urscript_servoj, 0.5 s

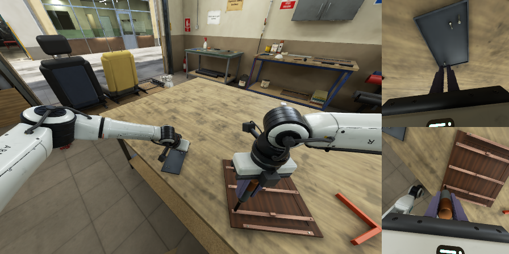R joints 104 35 -103 120 -82 80 68, 367 -113 930, 0 0 -100, 25 -97 0, 30. L joints 85 32 -114 87 -124 47 -114, 613 159 786, 49 -7 -87, 15 99 0, 10. Torso joints 353. Base. Camera 155 17 1334, 77 15 -62, 20 -98 0
servoj([1.8204, 0.6154, -1.8056, 2.0906, -1.4384, 1.3931, 1.1889]) # right
rq_move(195) # right
servoj([1.4854, 0.5526, -1.9874, 1.5112, -2.1565, 0.8176, -1.9913]) # left
rq_move(236) # left
set_torso([0.353])
set_base([0.000, 0.000, 0.0000])

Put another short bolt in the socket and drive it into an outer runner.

servoj([1.8104, 0.6130, -1.8120, 2.0924, -1.4519, 1.3846, 1.1938]) # right
rq_move(254) # right
servoj([1.4697, 0.5489, -1.9902, 1.4983, -2.1702, 0.8054, -1.9863]) # left
rq_move(255) # left
set_base([0.000, 0.000, 0.0003])
